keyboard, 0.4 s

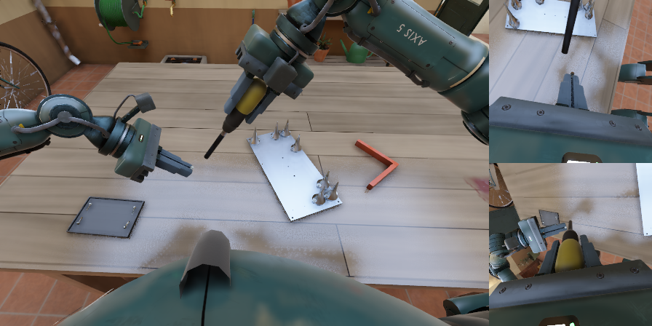R -7 225 322, -56 83 -6, 82 56 11, 35. L -125 346 288, 69 72 9, 14 -2 -99, 2. Base. Camera 482, 0 75 66, 100 0 0

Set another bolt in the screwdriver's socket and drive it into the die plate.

R> a4 r2 s12 j2 x34 L> d4 r6 w1 x2
